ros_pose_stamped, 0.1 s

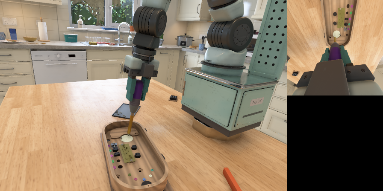R 363 -49 174, 10 -7 -99, 99 1 10, 34. Camera 606 414 370, -47 -81 -35, -87 48 7
pose: {position: {x: 0.3632, y: -0.0493, z: 0.1740}, orientation: {x: 0.702, y: 0.710, z: 0.011, w: 0.061}}
gripper: {position: 0.0344}

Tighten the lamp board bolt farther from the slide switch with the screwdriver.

pose: {position: {x: 0.3632, y: -0.0493, z: 0.1720}, orientation: {x: 0.702, y: 0.710, z: 0.011, w: 0.062}}
gripper: {position: 0.0000}
